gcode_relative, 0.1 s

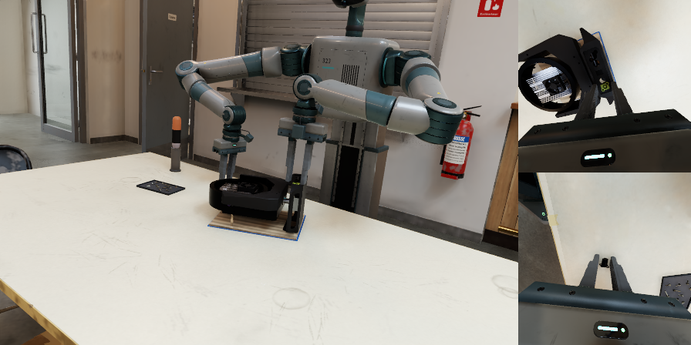R 361 -313 19, -2 -10 -100, 99 -15 0, 26. L 550 110 160, 1 -2 -100, -22 98 -2, 33. Base. Camera 1547 690 475, -79 -56 -26, -60 80 8

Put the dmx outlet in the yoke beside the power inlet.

T2 G91 G1 X0.0 Y0.0 Z0.0 A0.0 B0.0 C0.0 S33.0
